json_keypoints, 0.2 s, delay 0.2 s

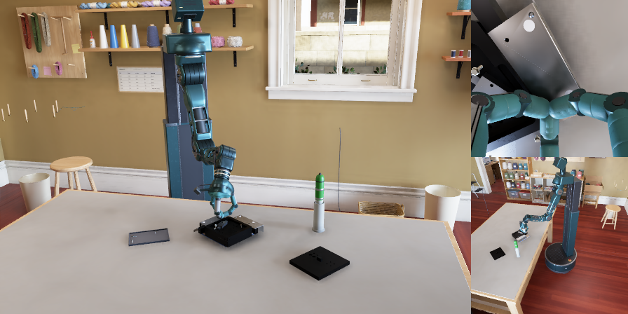R 530 17 808, 0 1 -100, -84 54 1, 0, tips 0 -8 136, 7 4 136, -6 3 136. Base. Camera 2050 -327 1548, -92 24 -30, 26 96 -3
{"arm": {"points": [530.0, 15.6, 928.2, 538.3, 11.1, 808.2, 521.4, 21.9, 808.3], "thumb": [0.0, -8.0, 136.5], "index": [7.2, 4.2, 135.5], "middle": [-5.7, 3.3, 136.1]}, "base": [0.0, 0.0, 0.000]}

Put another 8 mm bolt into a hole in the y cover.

{"arm": {"points": [530.0, 16.7, 925.3, 538.3, 12.2, 805.3, 521.4, 22.9, 805.4], "thumb": [0.0, -6.5, 135.4], "index": [6.4, 3.3, 135.1], "middle": [-4.7, 2.9, 135.6]}}
